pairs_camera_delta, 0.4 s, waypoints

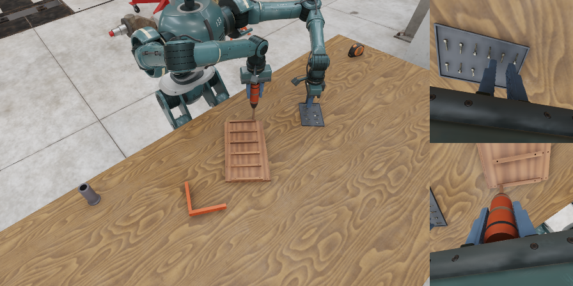R 159 -195 1042, 8 64 76, -100 9 2, 36. L 423 -181 1174, 7 64 76, 9 -77 64, 17. Base. Camera 851, -7 -64 -76

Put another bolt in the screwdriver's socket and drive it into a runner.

R: position x=+0 y=+4 z=+4 rotation rx=+0.0 ry=+0.1 rz=+0.0 grip=-36 | L: position x=+0 y=+0 z=-1 | base forward=+0 left=+0 turn_left=+0.0
